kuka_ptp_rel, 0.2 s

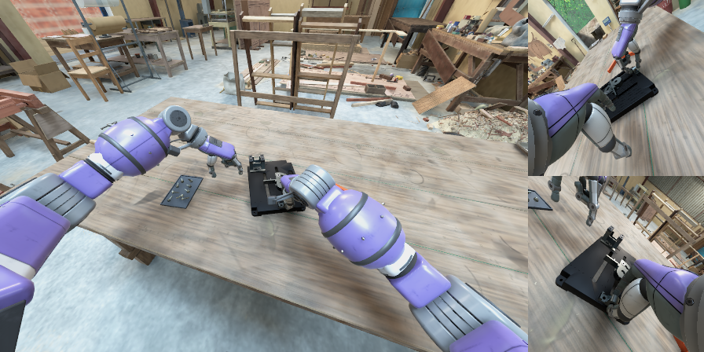R joints 73 14 -60 99 21 -78 39, 527 58 48, 3 -1 -100, 91 41 2, 9, tips 15 30 124, 15 64 125, 6 44 72, -10 40 66. L joints 73 53 -38 82 92 -72 -53, 551 275 91, 3 -2 -100, -42 91 -3, 51, tips 15 -2 125, 15 -91 125, 7 -44 75, -10 -40 66. Torso joints 387. Base. Head 18 45. Camera 178 25 509, 67 21 -71, 30 -95 0

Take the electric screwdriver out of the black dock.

R: PTP_REL {A1 0.77, A2 0.40, A3 -0.94, A4 0.03, A5 0.58, A6 0.25, A7 0.85}
R: GRIP(10.6)
R: SET_thumb({thumb_x 0.1, thumb_y -2.6, thumb_z 0.0})
R: SET_index({index_x 0.1, index_y 2.2, index_z 0.0})
R: SET_middle({middle_x 0.1, middle_y -0.1, middle_z 1.1})
L: PTP_REL {A1 -0.05, A2 -0.04, A3 -0.02, A4 -0.07, A5 -0.01, A6 0.03, A7 -0.06}
L: GRIP(50.6)
